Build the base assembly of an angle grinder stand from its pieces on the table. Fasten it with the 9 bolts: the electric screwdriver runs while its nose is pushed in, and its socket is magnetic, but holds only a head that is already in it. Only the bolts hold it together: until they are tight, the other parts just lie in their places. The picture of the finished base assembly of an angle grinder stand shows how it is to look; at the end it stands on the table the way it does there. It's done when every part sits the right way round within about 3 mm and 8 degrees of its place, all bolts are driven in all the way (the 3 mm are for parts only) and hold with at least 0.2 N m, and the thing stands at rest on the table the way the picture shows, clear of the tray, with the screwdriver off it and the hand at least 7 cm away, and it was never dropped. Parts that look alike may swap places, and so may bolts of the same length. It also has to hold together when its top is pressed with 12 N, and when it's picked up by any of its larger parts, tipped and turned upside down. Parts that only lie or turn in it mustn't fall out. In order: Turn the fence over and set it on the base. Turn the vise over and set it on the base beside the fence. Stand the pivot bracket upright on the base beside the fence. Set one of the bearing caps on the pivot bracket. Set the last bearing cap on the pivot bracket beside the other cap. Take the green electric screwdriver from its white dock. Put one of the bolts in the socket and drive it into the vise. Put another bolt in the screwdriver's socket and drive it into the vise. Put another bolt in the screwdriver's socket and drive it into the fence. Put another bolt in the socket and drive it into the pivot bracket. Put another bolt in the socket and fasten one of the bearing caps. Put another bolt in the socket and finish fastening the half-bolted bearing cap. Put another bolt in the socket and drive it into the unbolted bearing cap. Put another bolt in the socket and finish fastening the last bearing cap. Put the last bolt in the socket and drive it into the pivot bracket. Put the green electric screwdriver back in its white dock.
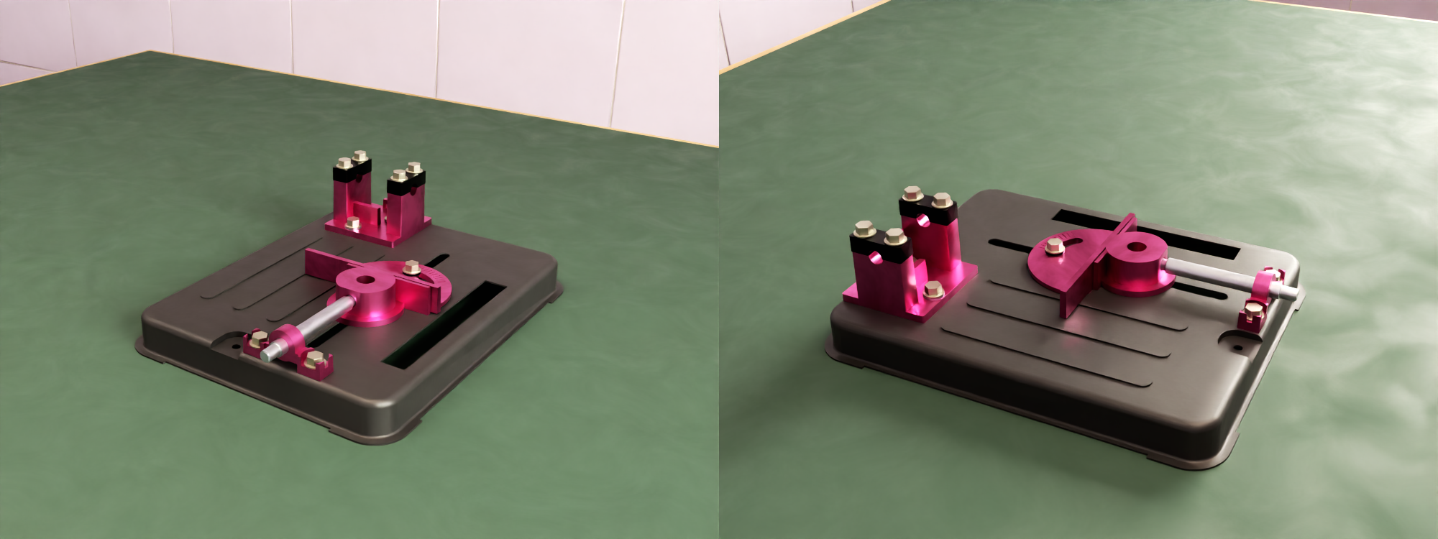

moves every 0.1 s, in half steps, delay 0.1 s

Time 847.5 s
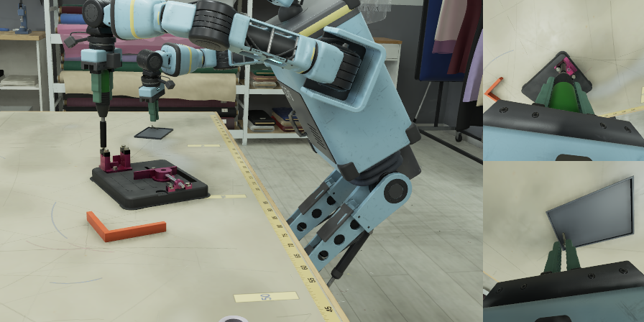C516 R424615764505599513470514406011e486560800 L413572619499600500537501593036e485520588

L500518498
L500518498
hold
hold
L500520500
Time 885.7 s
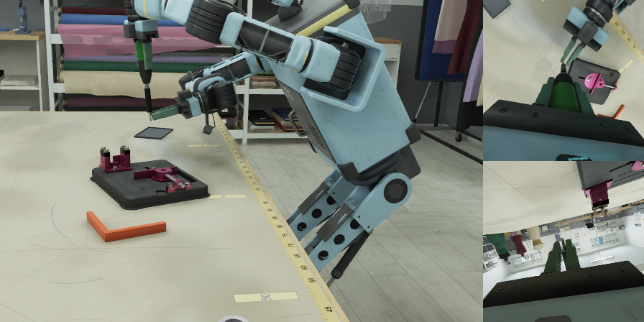C516 R439589658408527470530498405011e463580746 L435555656509600502559496419036e482518601

R504478543498504484500 L488486468500500502500
R486472557496504475500 L480486445499500504500
R472472565494506469500 L468490425499500506500
R465472572495508465500 L463500410499500506500e511498455
R467470574496510461500 L461516403499500506500
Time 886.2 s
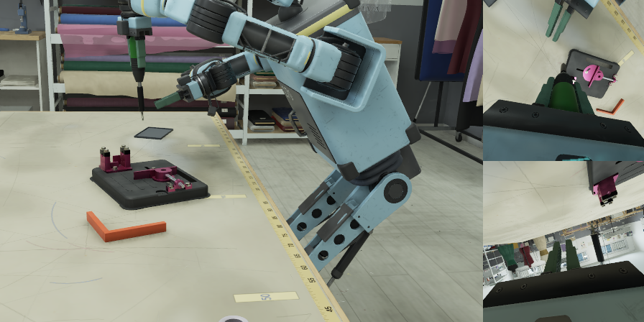C516 R439583670414542472526490404011e464576757 L430553645506600501559498419036e483517595

R473472575498510461500 L466530410499500506500
R481476574497510463500 L474542430499500506500
R489480575497512463500 L481550453
R495482576498514461500 L490554474498500502500
R501484579499514462500 L494556489498500502500
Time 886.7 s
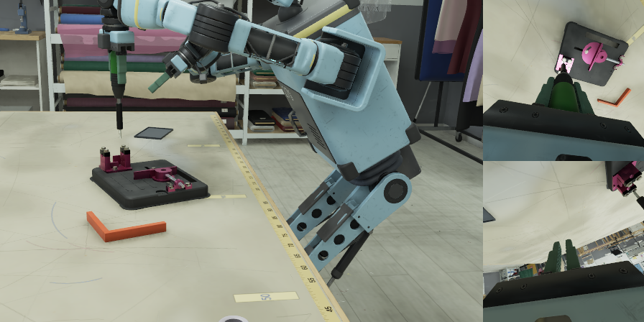C516 R432576691431569478511480403011e467567774 L422562624501600501559500419036e486522583

R507486580501514464500 L496550499
R513488581501516464500e525454552 L500542502
R521490580501516464500e528440557 L500530502
R527490579503516464500e531446553 L500516502e500506498
R531494579505518462500e534456545 L500506500
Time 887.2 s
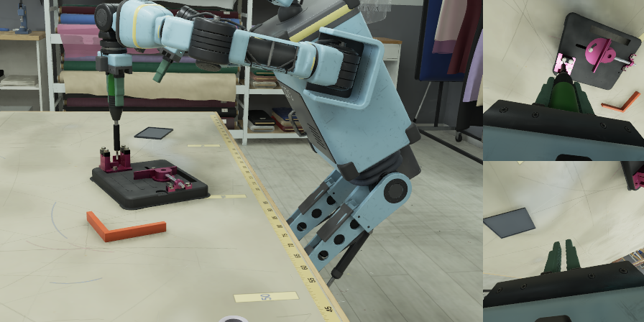C516 R435572712456589486490479403011e473556788 L421575623500600500559500419036e485529581

R533498578505518464500e536462542
R539504578505518464500
R545506577507518467500e541478538 L502500500
R545502569508516471500
R541502554508512475500
